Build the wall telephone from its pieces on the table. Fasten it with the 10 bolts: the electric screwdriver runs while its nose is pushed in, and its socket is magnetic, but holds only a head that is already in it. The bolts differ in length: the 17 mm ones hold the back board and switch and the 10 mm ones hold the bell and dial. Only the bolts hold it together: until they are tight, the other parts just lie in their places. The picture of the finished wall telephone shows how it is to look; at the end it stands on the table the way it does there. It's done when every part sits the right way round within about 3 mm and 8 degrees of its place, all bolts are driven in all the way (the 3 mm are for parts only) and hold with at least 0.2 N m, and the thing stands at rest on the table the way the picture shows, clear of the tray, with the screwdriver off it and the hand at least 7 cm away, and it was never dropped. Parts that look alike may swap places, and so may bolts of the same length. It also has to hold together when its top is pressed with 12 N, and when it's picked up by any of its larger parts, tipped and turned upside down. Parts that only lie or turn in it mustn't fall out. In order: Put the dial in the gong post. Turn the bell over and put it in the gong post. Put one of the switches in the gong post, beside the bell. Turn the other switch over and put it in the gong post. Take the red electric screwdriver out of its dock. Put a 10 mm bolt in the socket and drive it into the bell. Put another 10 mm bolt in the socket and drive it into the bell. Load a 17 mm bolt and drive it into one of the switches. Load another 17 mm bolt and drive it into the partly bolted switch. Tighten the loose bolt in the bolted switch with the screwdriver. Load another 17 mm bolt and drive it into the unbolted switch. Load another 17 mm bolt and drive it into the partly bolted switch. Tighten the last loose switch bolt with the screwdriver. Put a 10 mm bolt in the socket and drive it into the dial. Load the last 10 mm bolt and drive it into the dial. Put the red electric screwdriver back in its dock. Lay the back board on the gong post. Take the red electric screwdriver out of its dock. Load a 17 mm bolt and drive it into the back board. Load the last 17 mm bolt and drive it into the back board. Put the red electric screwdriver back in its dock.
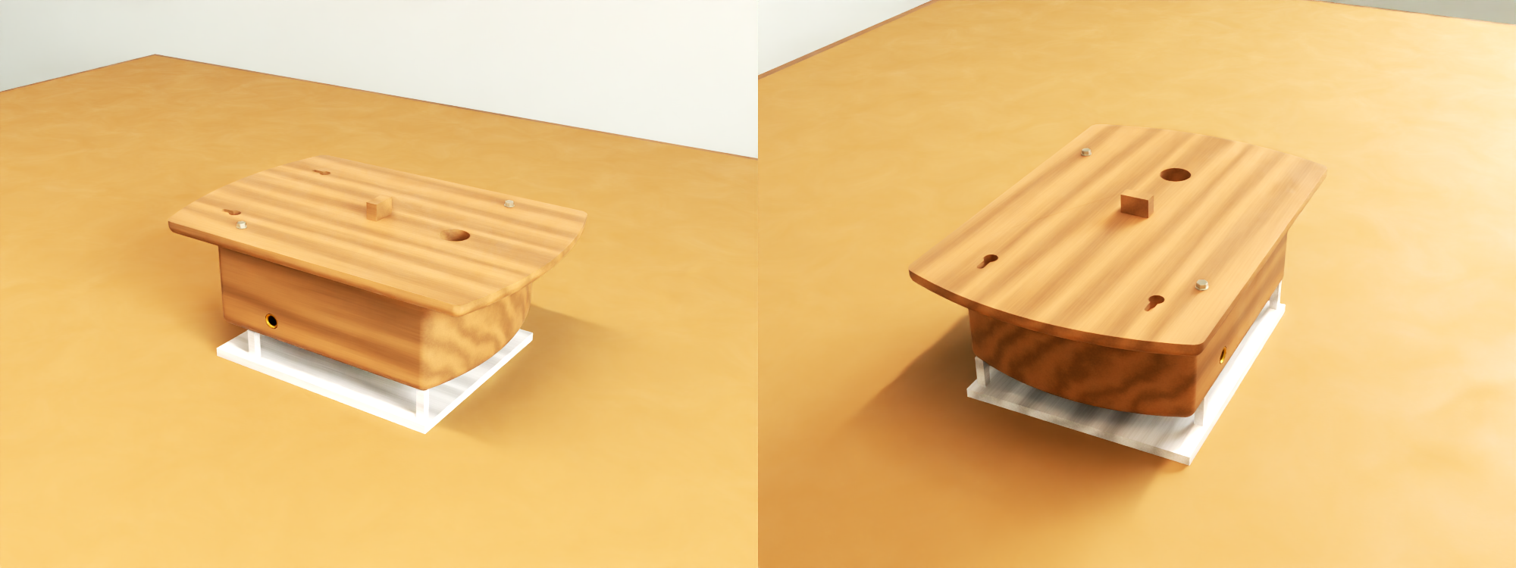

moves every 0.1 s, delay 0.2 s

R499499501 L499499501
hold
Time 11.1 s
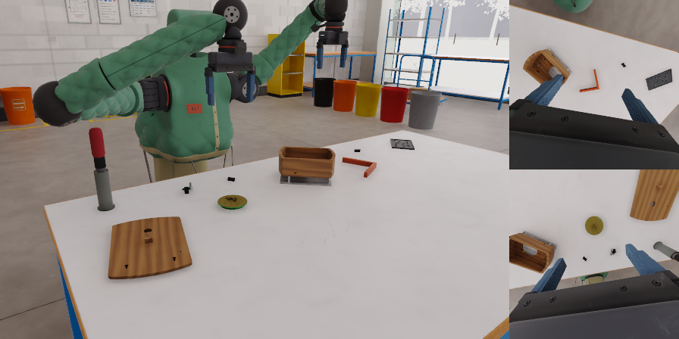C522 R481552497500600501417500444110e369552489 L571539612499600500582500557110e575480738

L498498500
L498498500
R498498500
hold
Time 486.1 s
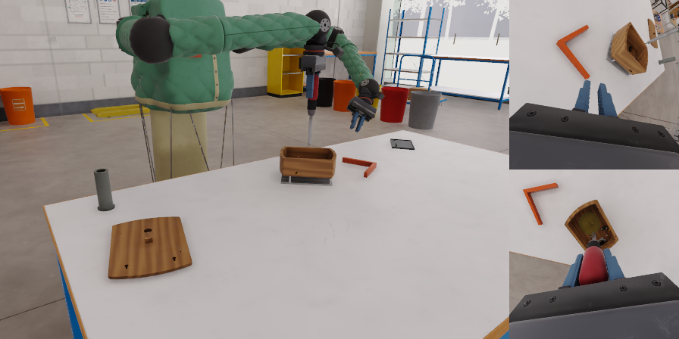C522 R543557551499600501454501411035e431512497 L601598612464566434414449496015e598511761

R497523496 L531509525520482506500
R498520497 L531508525519481506500
R498517498 L532508525519479505500
R498512499 L533508526519477504500
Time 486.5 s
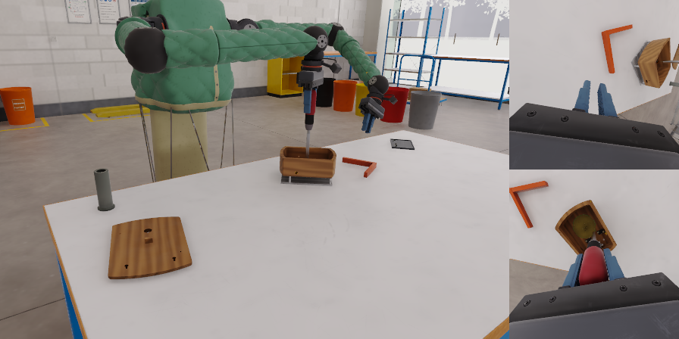C522 R542569547499600501454501411035e428518496 L615603622472581448426447459015e598507762

R498506499 L532508525518477503500
R498502499 L532507524517476502500
L533508525517474502500
L532507525516473501500
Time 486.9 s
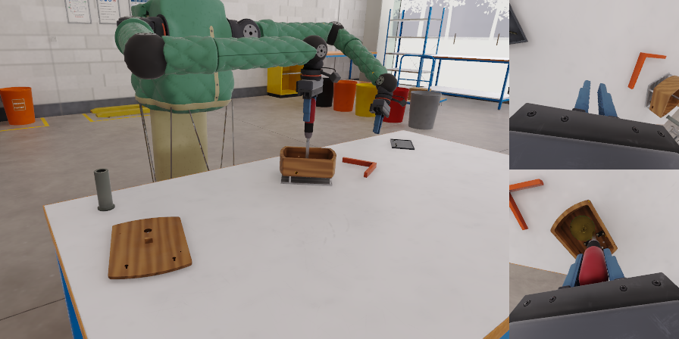C522 R542574547499600501454501411035e427521496 L630608634481591464450459424015e598506762

L531507525515473500500
L532507526514472499500
L532506525513470499500
L531506524513470498500
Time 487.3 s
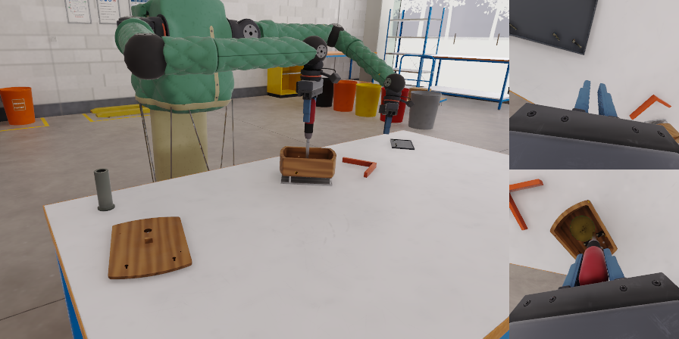C522 R542574546499600501454501411035e427522496 L646612645491598480487479403015e598508762

L528508522511472497500
R499498500 L526510519509474497500
L519512514507480497500
L510514509505488498500
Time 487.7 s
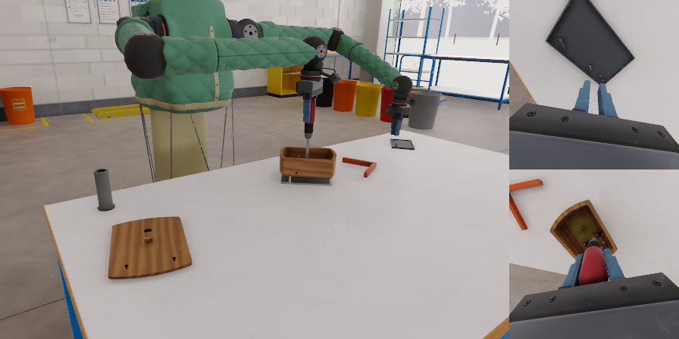C522 R542574546499600501454501411035e427522496 L659616656499600496530496405015e599513761

L504511505502494499500
L500507502
L499502501
hold
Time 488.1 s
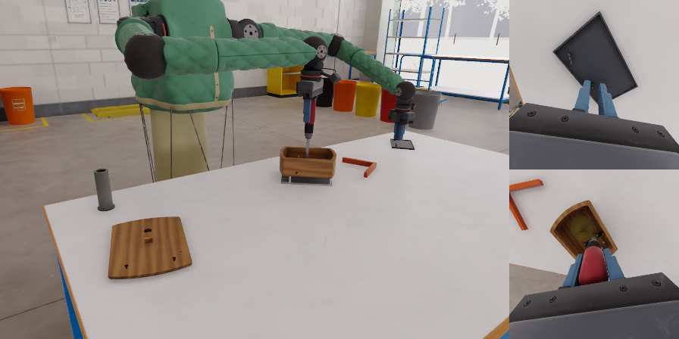C522 R542575546499600501454501411035e427522496 L664622659501600501546501411015e599520759

hold
hold
hold
hold
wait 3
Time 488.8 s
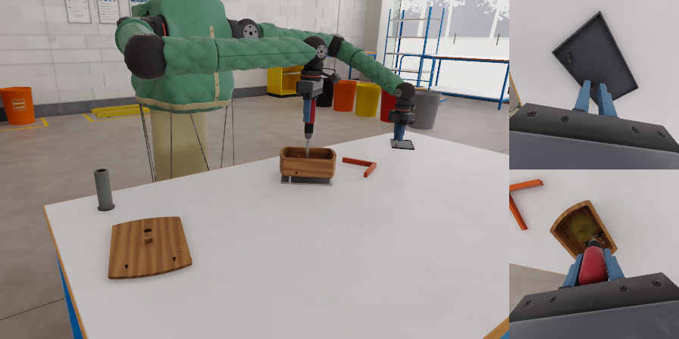C522 R542575546499600501454501411035e427522496 L664623659501600501546501411015e599520759

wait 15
R499498501 L498500501
R499499501 L498504501
R499500501 L498507501
R499501500 L498507501
R499502500 L498506500
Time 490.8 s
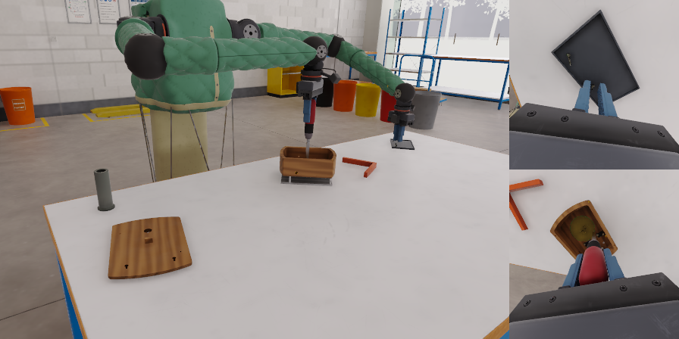C522 R542575547499600501454501411035e427522496 L664624659501600501546501411015e599521759

R498501501 L499504500
R498500501 L499501500500500499500
L499499501
hold
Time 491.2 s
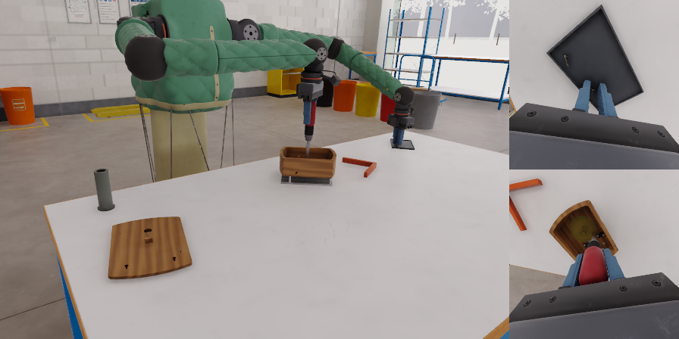C522 R542576547499600501454501411035e427523496 L664627659501600501546501411015e599524758

hold
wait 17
L499498501500500500485
hold
hold
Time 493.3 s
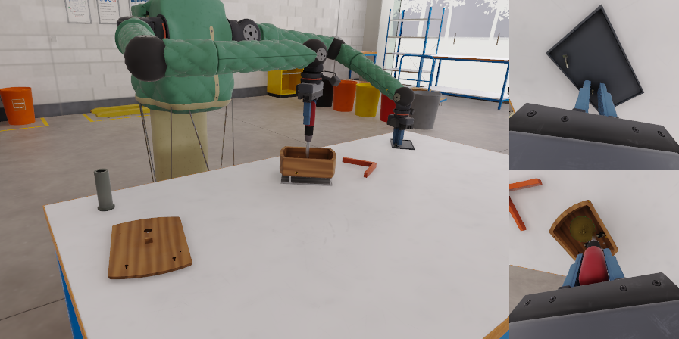C522 R542577547499600501454501411035e427523496 L664627659502600501546500411015e599524758

hold
hold
R499499500
R499500500
R498500501
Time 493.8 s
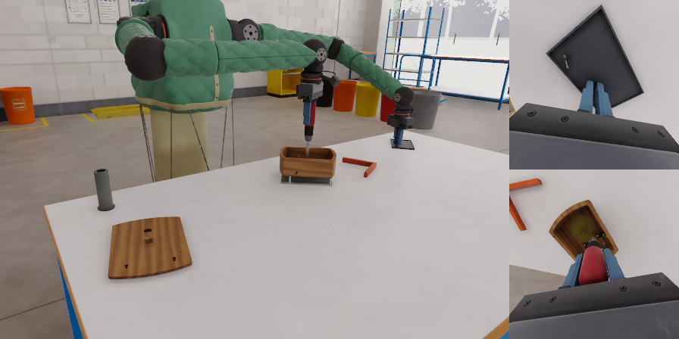C522 R542577547499600501454501411035e427523496 L664627659501600501546500411006e599524758

R498499501
hold
hold
L498497501
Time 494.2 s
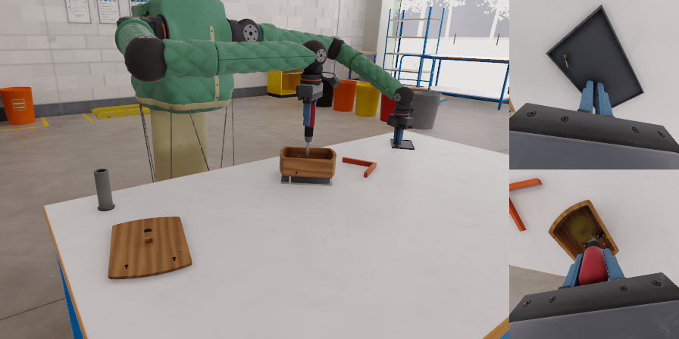C522 R542578547499600501454501411035e427523496 L664627659501600501546500411006e599523758

L499495501
L500493500
L501491500
L504493500
L508496499
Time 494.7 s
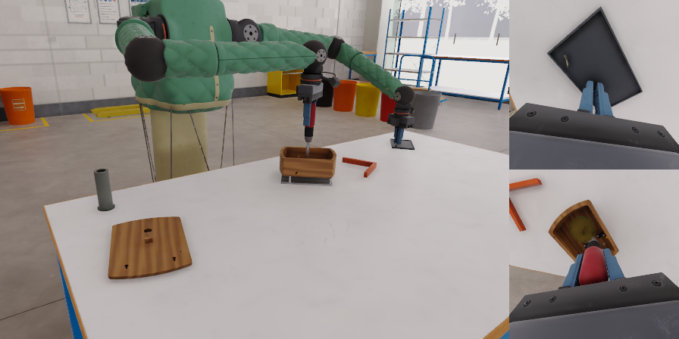C522 R542578547499600501454501411035e427523496 L664626659501600501546500411006e599523758

L507500499
L503503500
L499503500
L499502500500500499514
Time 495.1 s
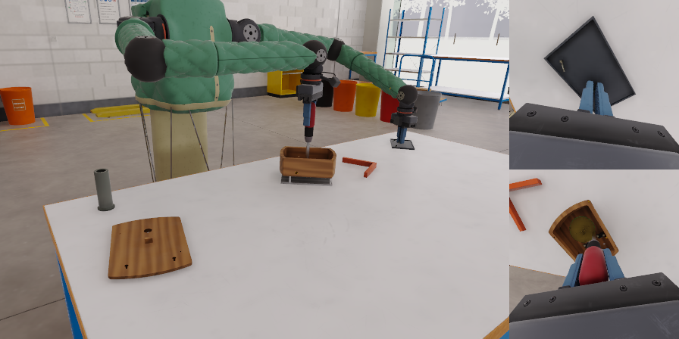C522 R542578547499600501454501411035e427523496 L667626659501600501546501411006e599525758

L499500501500500499509
L498499501500500500500
hold
hold
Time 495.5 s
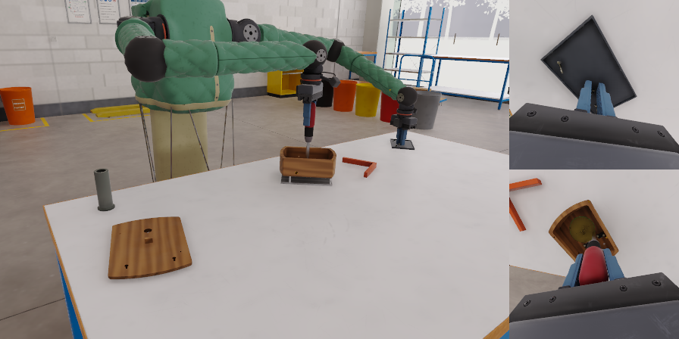C522 R542578547500600501454501411035e427523496 L667627659502600501546500411015e599526757

hold
hold
L499496501
L498494500
L494490498
